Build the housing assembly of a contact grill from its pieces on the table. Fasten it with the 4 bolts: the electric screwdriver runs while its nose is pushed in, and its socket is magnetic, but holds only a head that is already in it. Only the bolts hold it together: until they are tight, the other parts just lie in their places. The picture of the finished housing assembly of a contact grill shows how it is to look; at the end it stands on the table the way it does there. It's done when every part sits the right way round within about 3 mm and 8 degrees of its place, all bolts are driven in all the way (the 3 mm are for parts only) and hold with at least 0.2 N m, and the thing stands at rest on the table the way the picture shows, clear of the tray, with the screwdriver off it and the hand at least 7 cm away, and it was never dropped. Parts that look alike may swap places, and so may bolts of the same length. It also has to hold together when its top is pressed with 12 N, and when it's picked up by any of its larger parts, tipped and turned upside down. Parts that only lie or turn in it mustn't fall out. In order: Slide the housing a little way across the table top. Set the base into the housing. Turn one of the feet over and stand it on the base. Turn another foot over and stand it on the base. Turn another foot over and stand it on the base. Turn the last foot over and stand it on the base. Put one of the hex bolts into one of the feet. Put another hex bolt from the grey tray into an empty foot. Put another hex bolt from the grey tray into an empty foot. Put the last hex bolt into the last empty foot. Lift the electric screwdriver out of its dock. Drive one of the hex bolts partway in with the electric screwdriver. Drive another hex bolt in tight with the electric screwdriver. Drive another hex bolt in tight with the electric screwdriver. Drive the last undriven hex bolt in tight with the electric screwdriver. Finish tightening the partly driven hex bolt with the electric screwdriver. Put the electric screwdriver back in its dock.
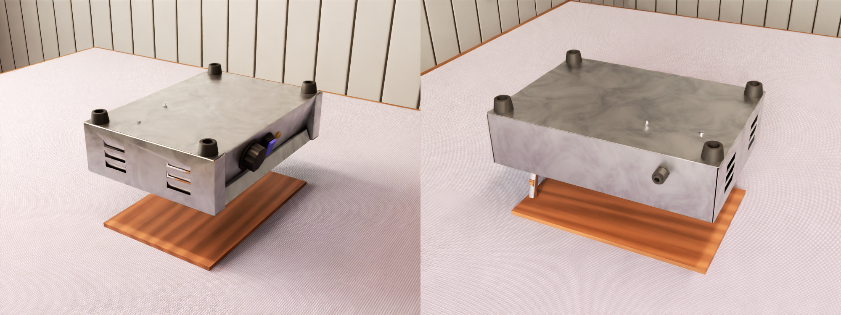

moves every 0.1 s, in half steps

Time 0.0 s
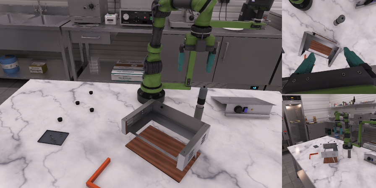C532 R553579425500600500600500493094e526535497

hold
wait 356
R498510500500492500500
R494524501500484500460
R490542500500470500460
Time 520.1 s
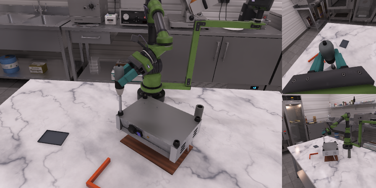C532 R482587417424552462455500589036e518534513

R500510502
hold
hold
hold
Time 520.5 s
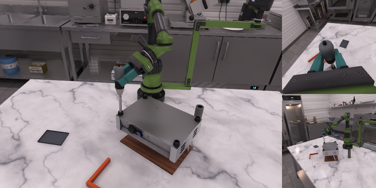C532 R482587417424552461455500589036e518534513

R498510501
hold
hold
hold
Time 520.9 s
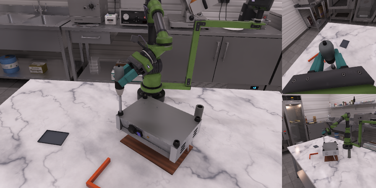C532 R482587417424552461454500589036e518534514

hold
hold
R500510502
hold
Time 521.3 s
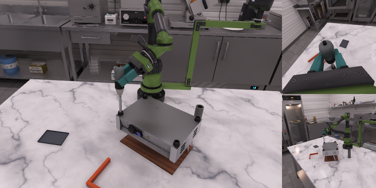C532 R482587417424552462455500589036e518534513

hold
hold
hold
hold
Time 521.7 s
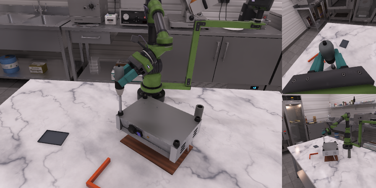C532 R482587417424552462455500589036e518534513

hold
hold
hold
hold
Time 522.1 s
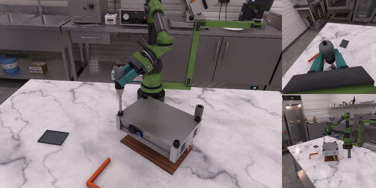C532 R482587417424552462455500589036e518534513

hold
hold
hold
hold
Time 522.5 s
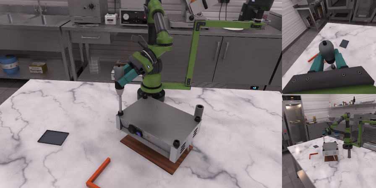C532 R482587417424552462455500589036e518534513

hold
hold
hold
hold
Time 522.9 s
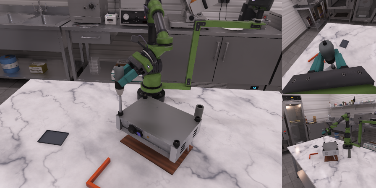C532 R482587417424552462455500589036e518534513

hold
hold
hold
hold
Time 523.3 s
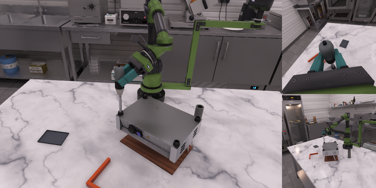C532 R482587417424552462455500589036e518534513

hold
hold
hold
hold
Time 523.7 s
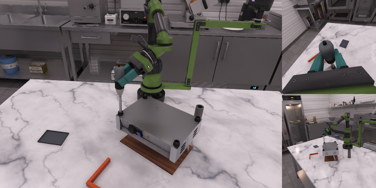C532 R482587417424552462455500589036e518534513

hold
hold
hold
hold
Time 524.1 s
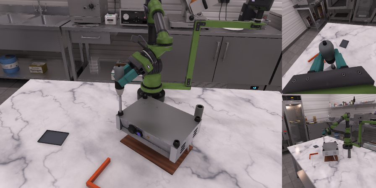C532 R482587417424552462455500589036e518534513

hold
hold
hold
hold
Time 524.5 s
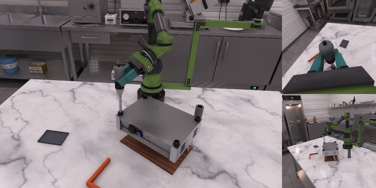C532 R482587417424552462455500589036e518534513

hold
hold
hold
hold
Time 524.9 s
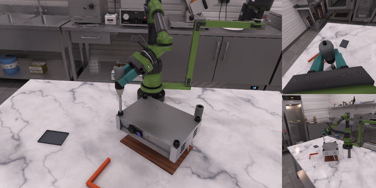C532 R482587417424552462455500589036e518534513

hold
hold
hold
hold
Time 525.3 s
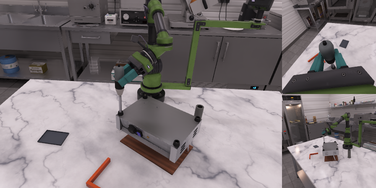C532 R482587417424552462455500589036e518534513

hold
hold
hold
hold
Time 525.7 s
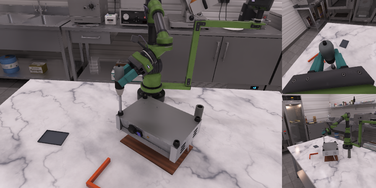C532 R482587417424552462455500589036e518534513

hold
hold
hold
hold
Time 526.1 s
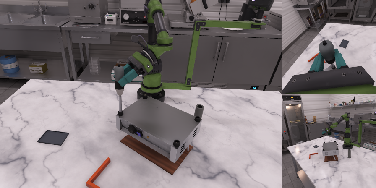C532 R482587417424552462455500589036e518534513

hold
hold
hold
hold
